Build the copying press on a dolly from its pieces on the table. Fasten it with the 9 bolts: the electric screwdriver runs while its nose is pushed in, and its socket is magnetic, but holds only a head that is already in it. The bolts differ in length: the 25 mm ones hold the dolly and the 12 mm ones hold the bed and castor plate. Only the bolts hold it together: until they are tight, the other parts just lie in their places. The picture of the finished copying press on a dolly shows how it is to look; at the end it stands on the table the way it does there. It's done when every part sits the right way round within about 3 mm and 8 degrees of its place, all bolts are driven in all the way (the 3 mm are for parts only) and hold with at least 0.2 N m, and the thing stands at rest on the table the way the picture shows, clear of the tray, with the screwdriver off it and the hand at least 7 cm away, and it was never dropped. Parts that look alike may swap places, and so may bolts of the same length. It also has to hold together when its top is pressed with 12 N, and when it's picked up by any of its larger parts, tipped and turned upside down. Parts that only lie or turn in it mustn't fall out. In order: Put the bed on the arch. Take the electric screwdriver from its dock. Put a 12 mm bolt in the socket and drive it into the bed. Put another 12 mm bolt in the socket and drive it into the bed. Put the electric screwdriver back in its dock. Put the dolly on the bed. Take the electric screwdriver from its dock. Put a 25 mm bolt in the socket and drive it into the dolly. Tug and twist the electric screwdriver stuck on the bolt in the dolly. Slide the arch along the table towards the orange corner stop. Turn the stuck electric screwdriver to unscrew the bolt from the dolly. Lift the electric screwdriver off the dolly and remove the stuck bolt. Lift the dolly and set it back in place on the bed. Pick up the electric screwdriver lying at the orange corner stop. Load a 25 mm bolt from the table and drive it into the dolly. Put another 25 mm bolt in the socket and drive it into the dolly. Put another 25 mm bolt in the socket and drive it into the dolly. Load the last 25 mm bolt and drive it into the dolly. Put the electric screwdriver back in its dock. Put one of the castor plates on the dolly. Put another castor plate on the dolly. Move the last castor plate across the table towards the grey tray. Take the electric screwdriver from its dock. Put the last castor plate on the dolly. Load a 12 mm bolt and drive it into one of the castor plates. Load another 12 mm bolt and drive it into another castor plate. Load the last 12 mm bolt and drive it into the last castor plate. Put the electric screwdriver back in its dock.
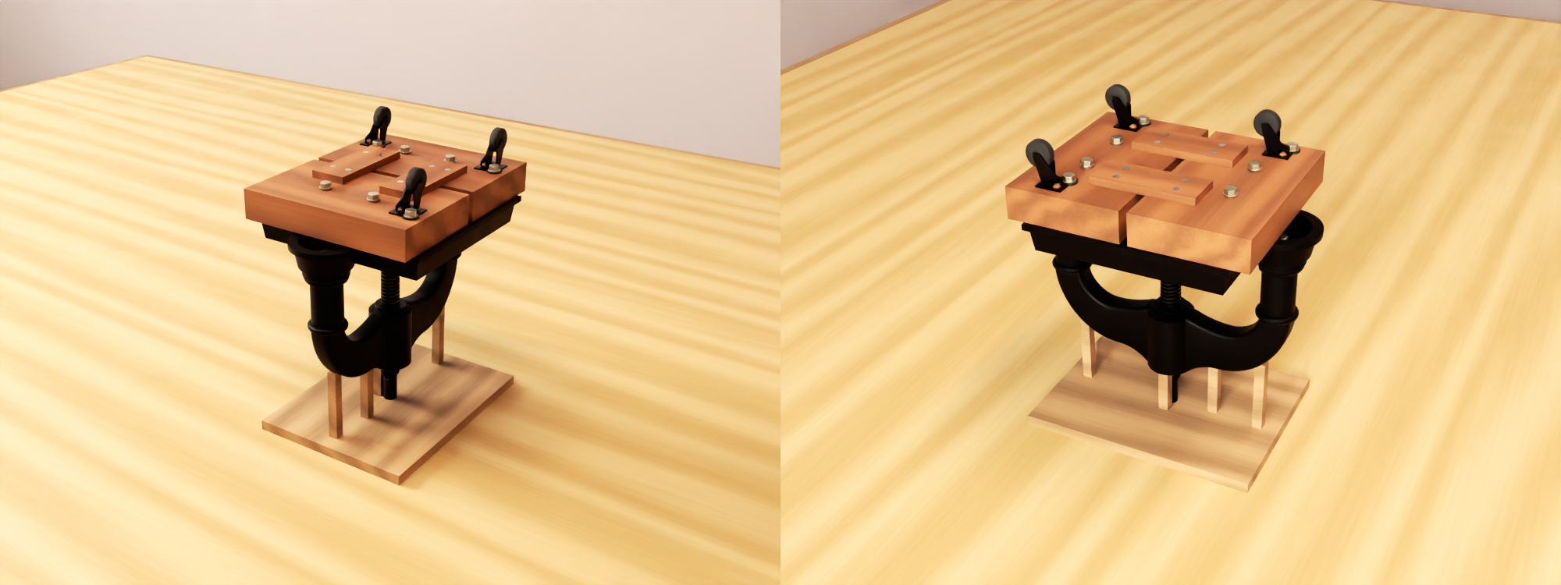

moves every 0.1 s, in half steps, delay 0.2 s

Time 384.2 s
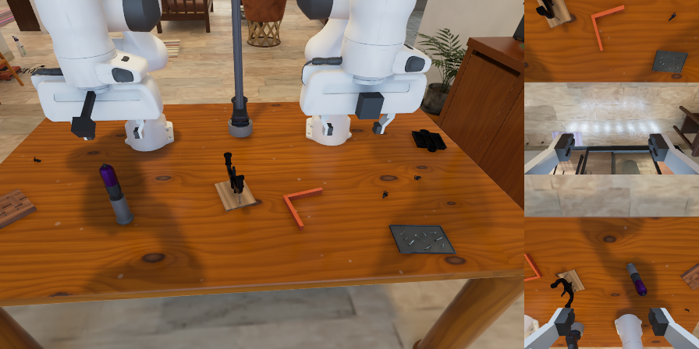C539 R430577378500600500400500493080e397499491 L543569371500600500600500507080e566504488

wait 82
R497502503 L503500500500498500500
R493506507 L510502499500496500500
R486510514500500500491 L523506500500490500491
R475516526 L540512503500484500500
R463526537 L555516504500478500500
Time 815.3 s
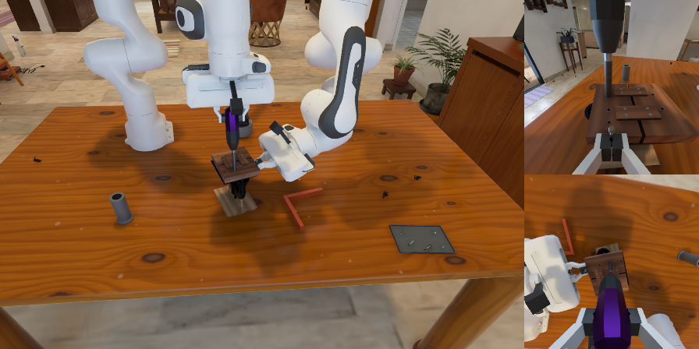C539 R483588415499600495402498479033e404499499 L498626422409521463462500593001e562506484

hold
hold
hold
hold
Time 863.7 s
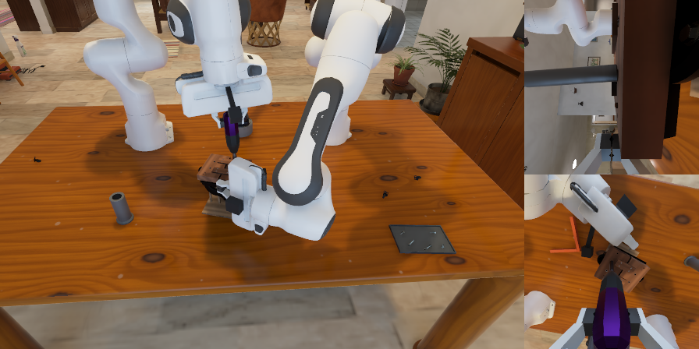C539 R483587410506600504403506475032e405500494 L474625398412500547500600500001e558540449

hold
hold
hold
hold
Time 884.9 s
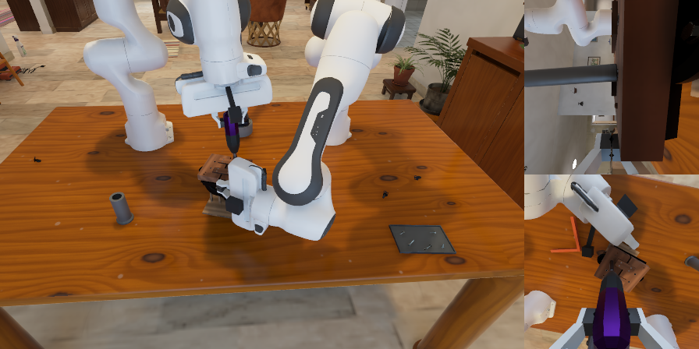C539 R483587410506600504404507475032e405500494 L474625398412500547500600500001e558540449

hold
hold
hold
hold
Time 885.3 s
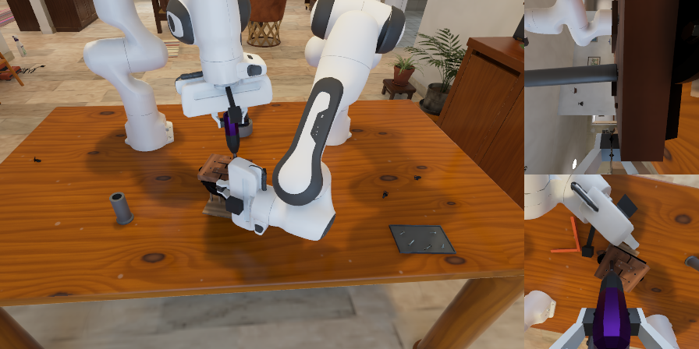C539 R483587410506600504403507475032e405500494 L474625398412500547500600500001e558540449

hold
hold
hold
hold
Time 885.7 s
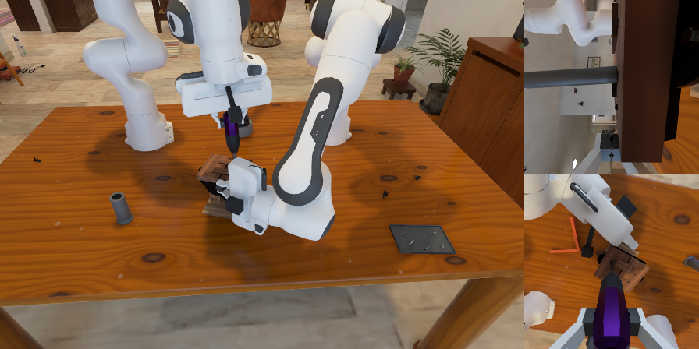C539 R483587410506600504403506475032e405500494 L474625398412500547500600500001e558540449

hold
hold
hold
hold
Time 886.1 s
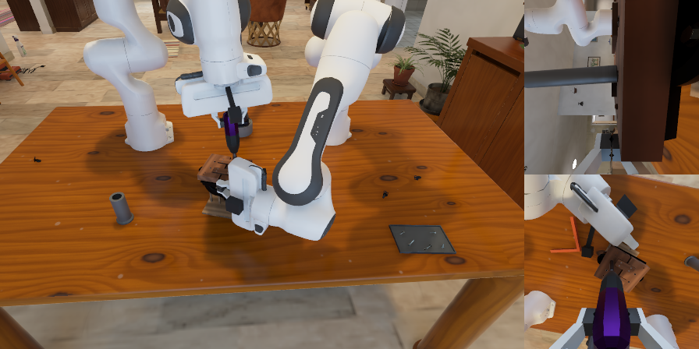C539 R483587410506600504403507475032e405500494 L474625398412500547500600500001e558540449

hold
hold
hold
hold
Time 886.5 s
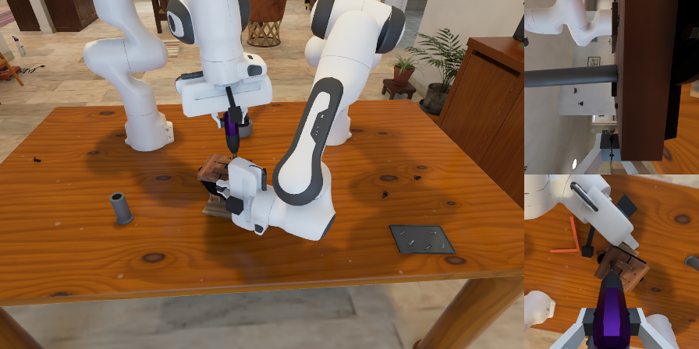C539 R483587410506600504403507475032e405500494 L474625398412500547500600500001e558540449

hold
hold
hold
hold
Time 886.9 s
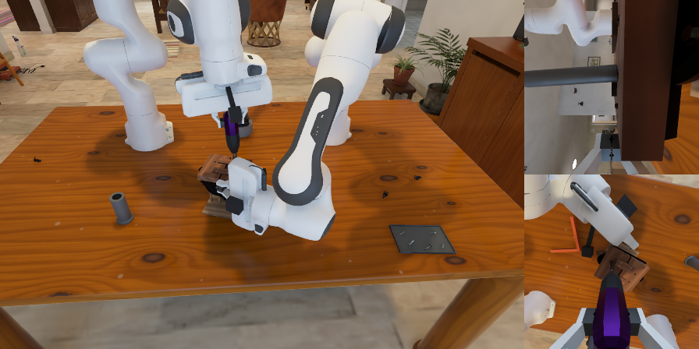C539 R483587410506600504403506475032e405500494 L474625398412500547500600500001e558540449

hold
hold
hold
hold
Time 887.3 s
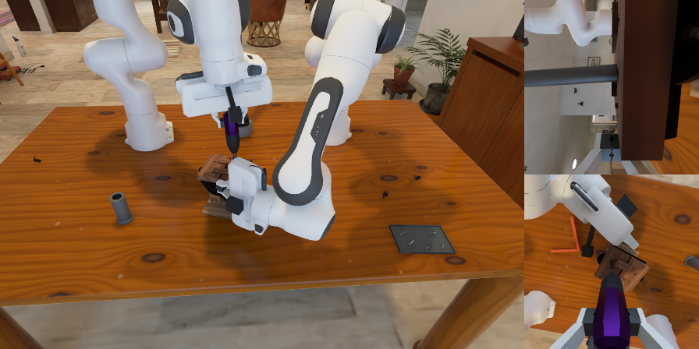C539 R483587410506600504404506475032e405500494 L474625398412500547500600500001e558540449

hold
hold
hold
hold
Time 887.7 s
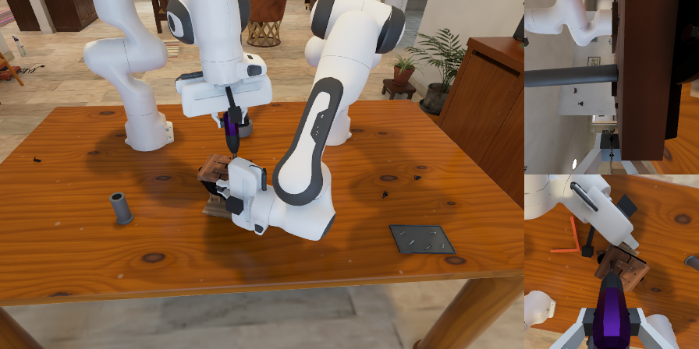C539 R483587410506600504403507475032e405500494 L474625398412500547500600500001e558540449

hold
hold
hold
hold
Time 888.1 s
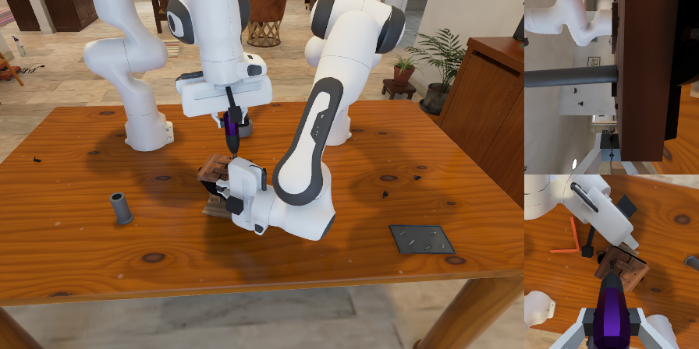C539 R483587410506600504403507475032e405500494 L474625398412500547500600500001e558540449

hold
hold
hold
hold
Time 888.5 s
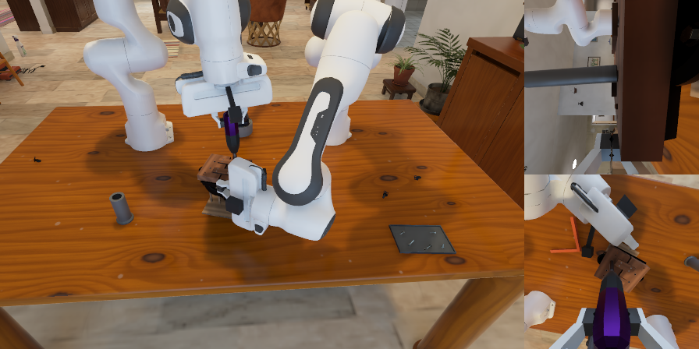C539 R483587410506600504403507475032e405500494 L474625398412500547500600500001e558540449

hold
hold
hold
hold
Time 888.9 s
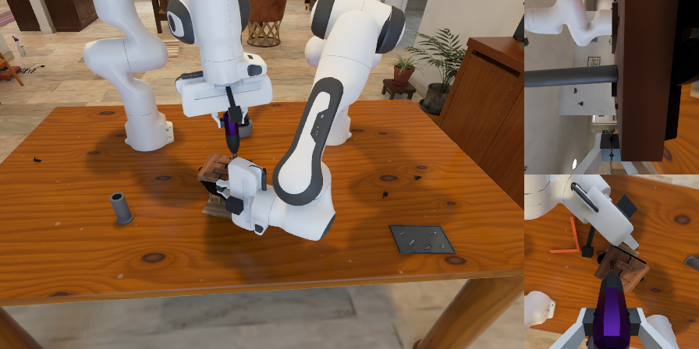C539 R483587410506600504403506475032e405500494 L474625398412500547500600500001e558540449

R493498499 L501500499
R483498497 L503500497
R465496493 L508500494
R445494490 L514500491
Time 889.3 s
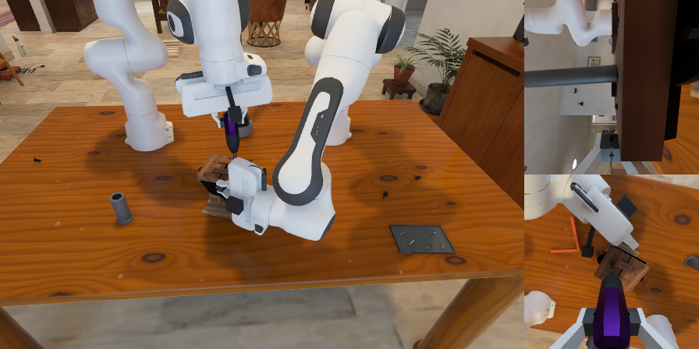C539 R483587410506600504404507475032e405500494 L474625398412500547500600500001e558540449

R421492489 L518498487
R404492492 L521498484499502499500
R394490496503500514491 L525500483496502496500
R388490499 L528502483494500492500
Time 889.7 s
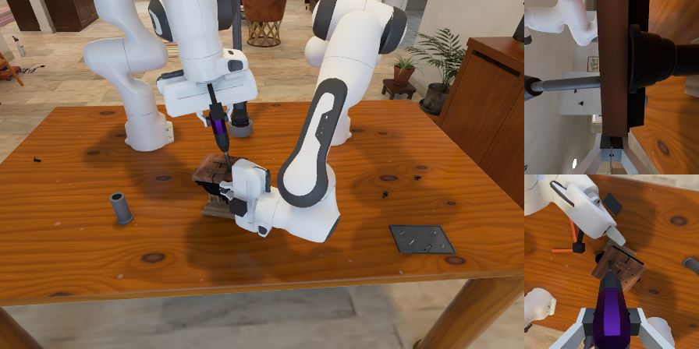C539 R472584408512599503404513475033e400498502 L477624396412500547500600500001e559541448

R390492501503500517491 L530504481490500487500
R393492501 L532506481487500482500
R394486499 L534510483484500476500
R393480498497500511500 L534514486480500472500
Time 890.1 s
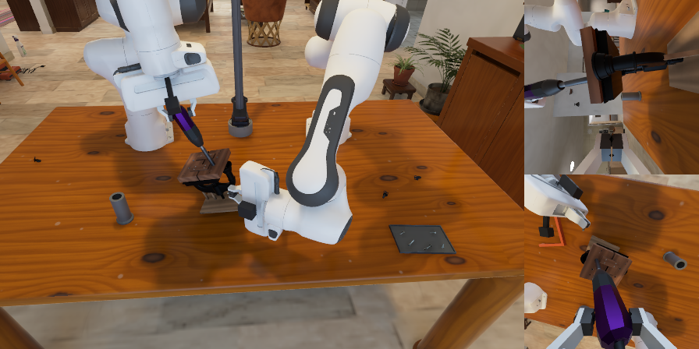C539 R453582408512599505404513475036e396498510 L483625392412507547506600496001e560539449

R398474498 L534514486479502470500e483470523
R400474502 L537516486481502470500
R401470503 L535518487481502470500
R404472506 L537522488480502472500
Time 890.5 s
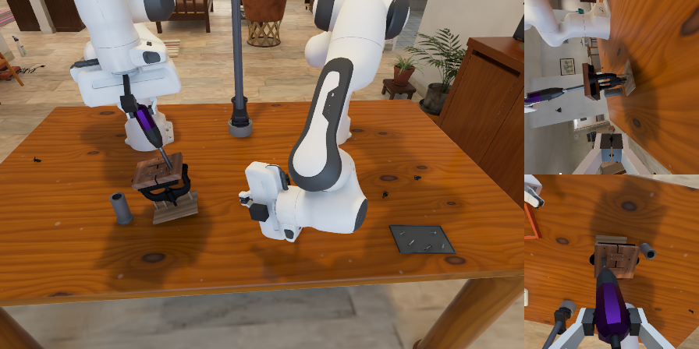C539 R431580408506600505404507474032e393498517 L490628389416530545525595482001e559534453

R417476508500502503491 L535520490480502472500
R435476506 L535522490480502469500
R453480505 L532522490480502469500
R469484503 L531524491481504470500
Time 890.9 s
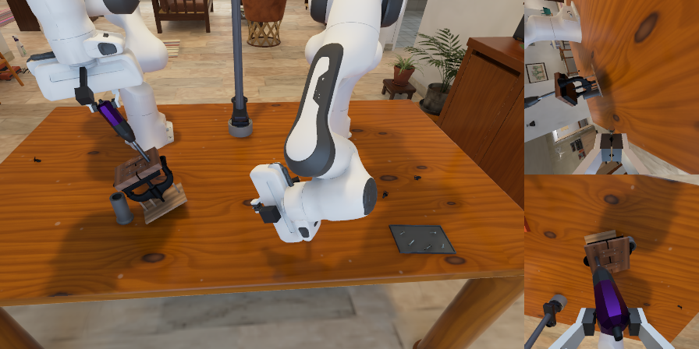C539 R411577410508599506404510475033e390499523 L498632386425553540544585469001e557529456

R483486500 L532524493481504470500
L531526494481502470500
L531526494481502470500
L531528494481504470500
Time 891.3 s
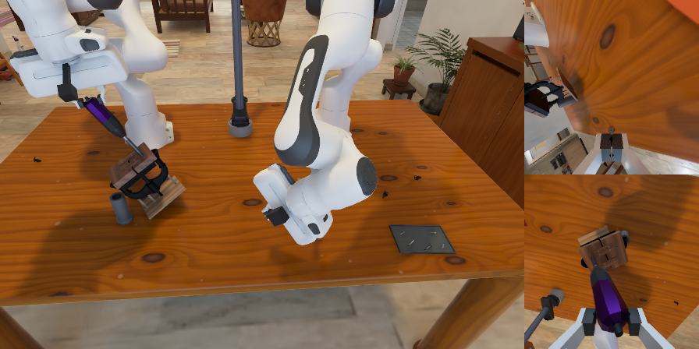C539 R405576412509599508404511474033e389499525 L507638384442575531561565456001e553525461

L530530496481504468500
L528532497481504468500
L524532496481504470500
L524534496483504469500
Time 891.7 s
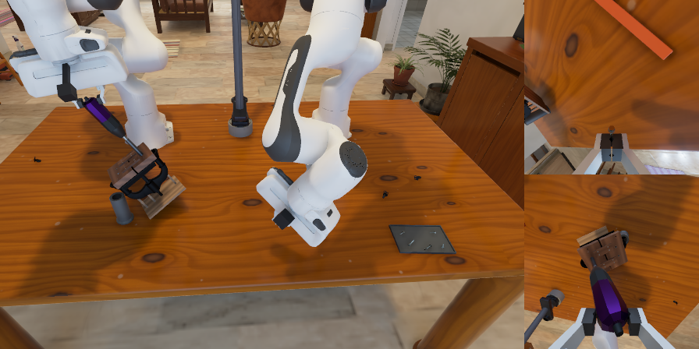C539 R405576412509599508404511475033e389499525 L513643382459588522571547448001e550524463

L521534496483504469500
L517536497483504469500
L511536497484502473500
L508534497486502477500
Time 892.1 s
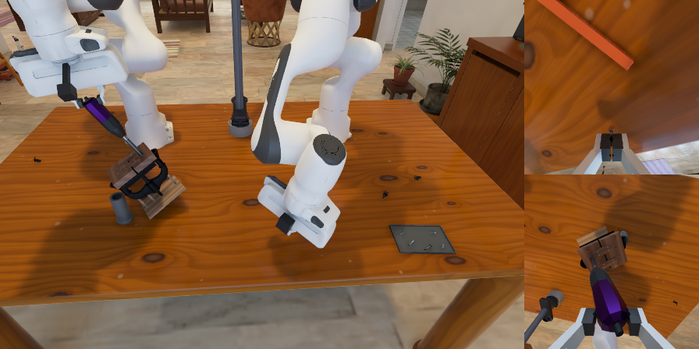C539 R405576411509599507404511475033e389500525 L518649381480597511577523441001e544525465

L507532499490502482500
L504528501494502489500
L501524501497502494500
L501518501
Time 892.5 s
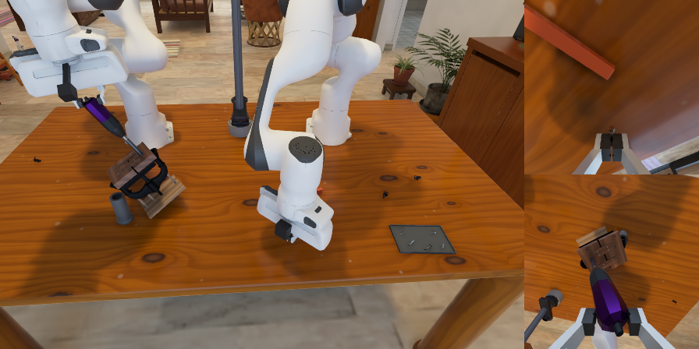C539 R405576411508599508404510475033e389499525 L520656380497600501579503438001e537528465

L499512501499500499500e489508500
L501506501
L499504501
L501504499
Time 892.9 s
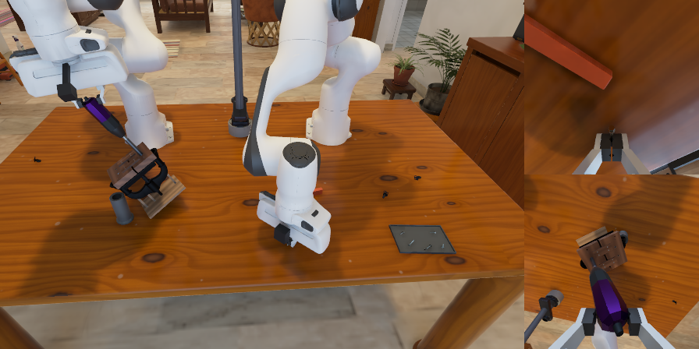C539 R405576412508599508404510475033e389500525 L520660381500600500578500438001e534531465

L500506500
L501506499
hold
L500500500
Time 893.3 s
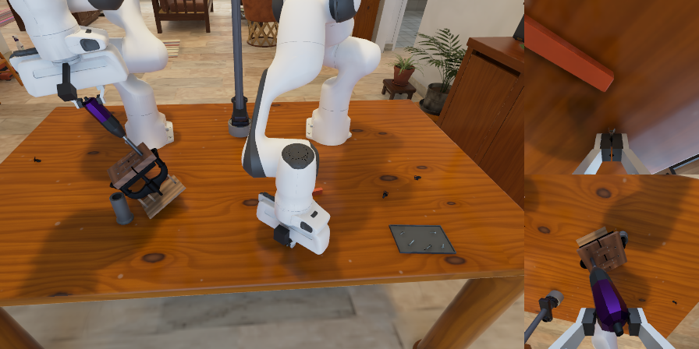C539 R405576411508599507404510475033e389500525 L521661381500600500578500438001e534531464

hold
hold
hold
hold
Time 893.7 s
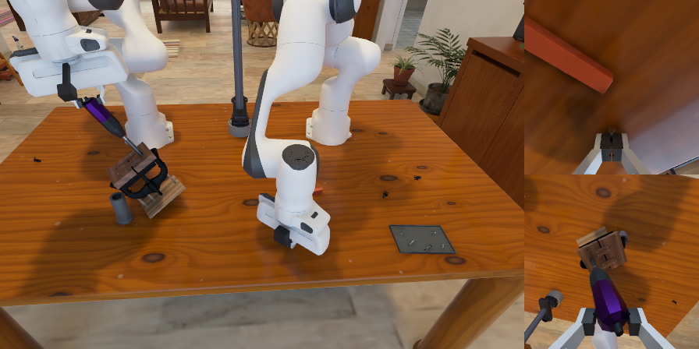C539 R405576411508599507404510475033e389500525 L521662380500600499578500438001e534532464

hold
hold
hold
hold
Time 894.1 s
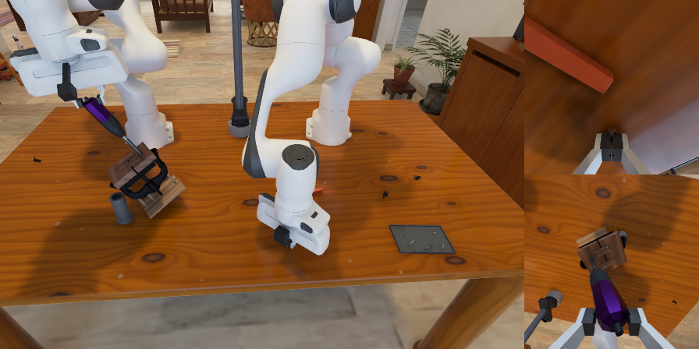C539 R405576411508599508404510475033e389500525 L521662380500600499578500438001e534532464

hold
hold
hold
hold
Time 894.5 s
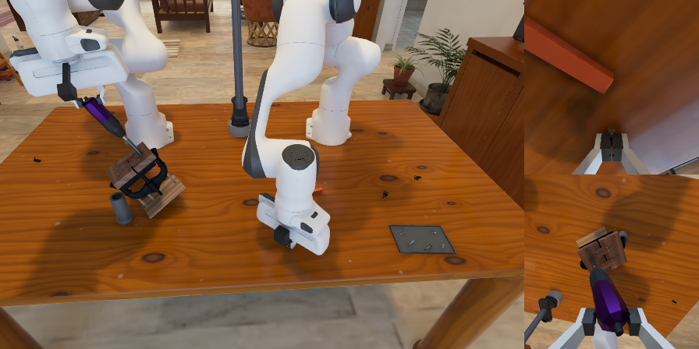C539 R405576411508599508404509475033e389500525 L521662380500600500578500438001e534532464

hold
hold
hold
hold
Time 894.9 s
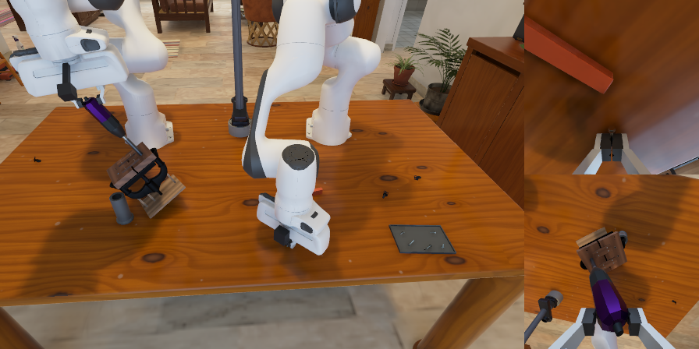C539 R405576411508599507404509475033e389500525 L521662380500600499578500438001e534532464

hold
hold
hold
hold
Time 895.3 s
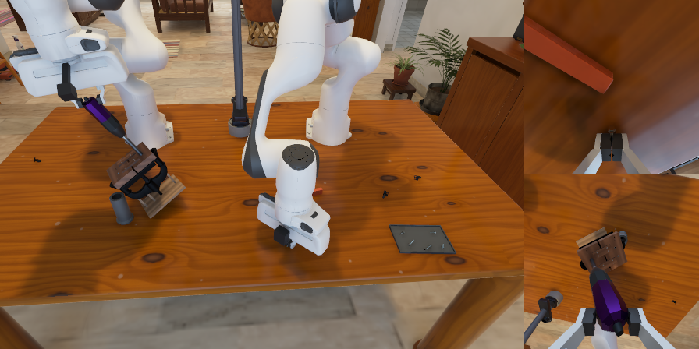C539 R405576411508599507404509475033e389500525 L521662380500600499578500438001e534532464

hold
hold
hold
hold
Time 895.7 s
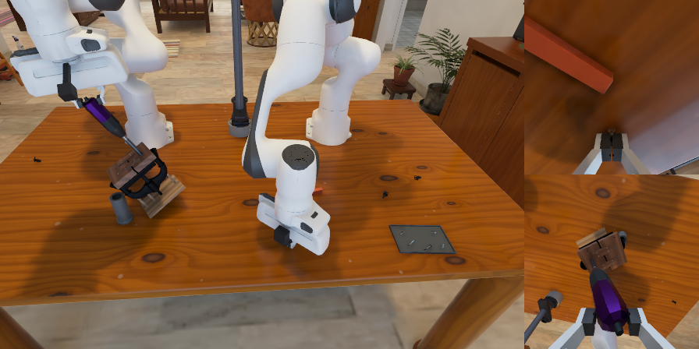C539 R405576411508599507404509475033e389500525 L521662380500600499578500438001e534532464

hold
hold
R499490496497500503500
R500488497
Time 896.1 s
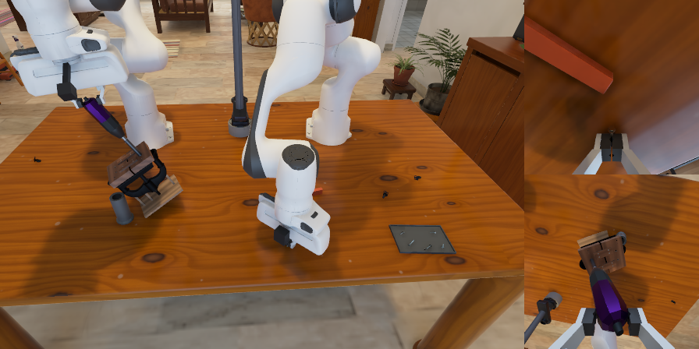C539 R404576411507600506404508475032e390500526 L521662380500600499578500438001e534532464

R500486497497500500500
hold
hold
hold
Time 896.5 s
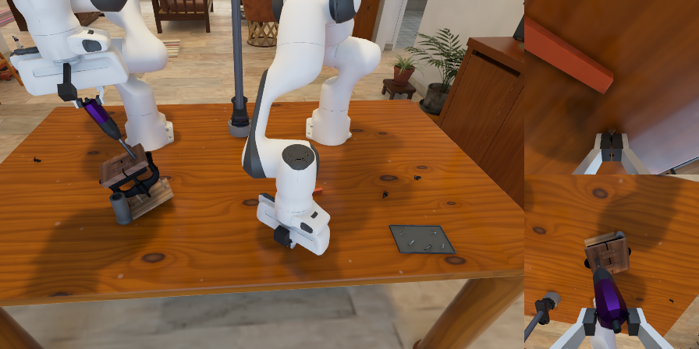C539 R404576411505600506404507475032e390500526 L521662380500600500578500438001e534532464

hold
hold
hold
hold
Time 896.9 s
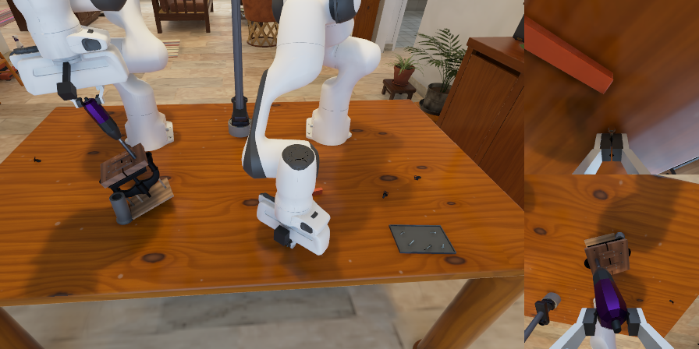C539 R404576411506600505404507475032e390500526 L521662380500600499578500438001e534532464

hold
hold
hold
hold
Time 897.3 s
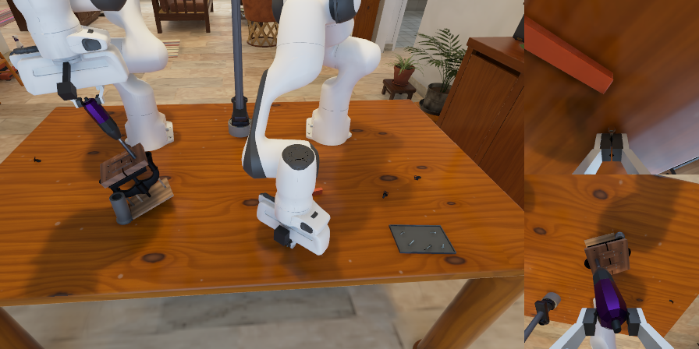C539 R404576411505600506404507475032e390500526 L521662380500600499578500438001e534532464

hold
hold
hold
hold
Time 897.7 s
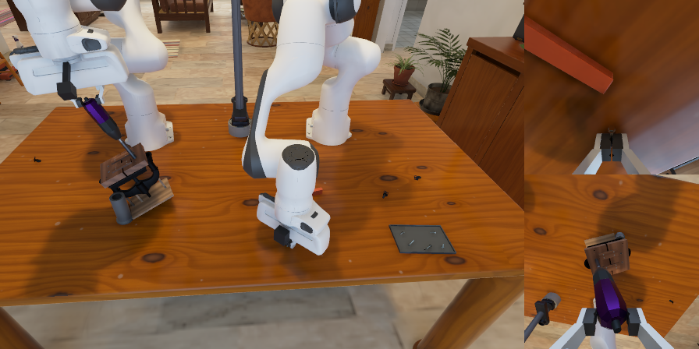C539 R404576411506600505404507475031e390500526 L521662380500600499578500438001e534532464

hold
hold
hold
hold
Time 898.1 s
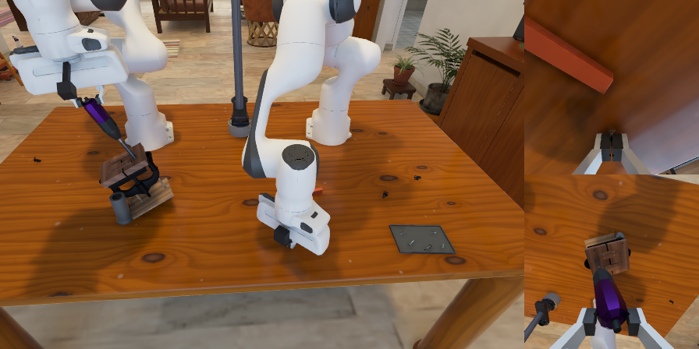C539 R404576411506600505404507475031e390500526 L521662380500600499578500438001e534532464

L500500500500500500514
L500500500500500500509
hold
hold
